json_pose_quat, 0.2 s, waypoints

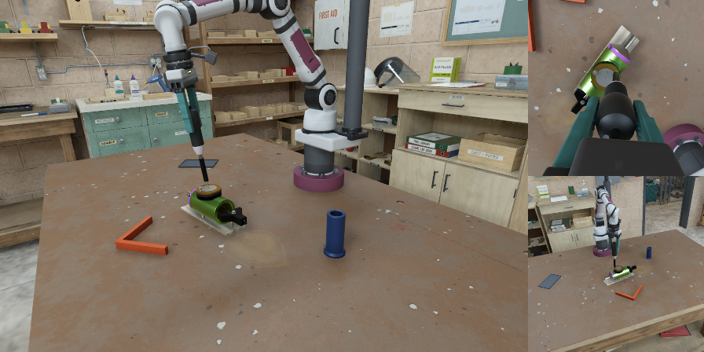R 418 0 256, -12 -1 -99, -70 -70 9, 38. Camera 679 774 408, -48 -80 -35, -85 52 -3
{"arm": {"position": [0.418, 0.000, 0.256], "rotation": [0.027, 0.921, -0.384, -0.055], "gripper": 0.038}}

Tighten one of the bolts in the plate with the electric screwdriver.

{"arm": {"gripper": 0.028}}
